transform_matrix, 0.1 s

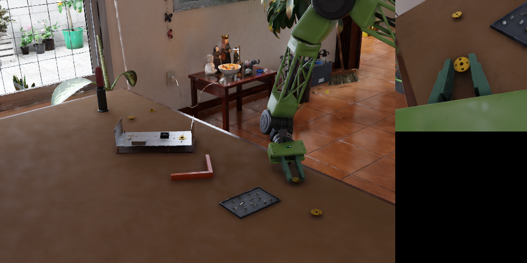R 739 48 14, -51 75 -42, 83 56 0, 28. Base. Camera 427 1304 725, 42 -82 -39, -90 -44 -4
matrix: -0.236 0.826 -0.512 0.739 0.348 0.564 0.749 0.048 0.907 -0.001 -0.420 0.014; gripper: 0.028
base: 0.000 0.000 0.000

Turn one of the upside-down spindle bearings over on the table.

matrix: -0.252 0.831 -0.496 0.739 0.380 0.556 0.739 0.048 0.890 -0.002 -0.456 0.021; gripper: 0.027
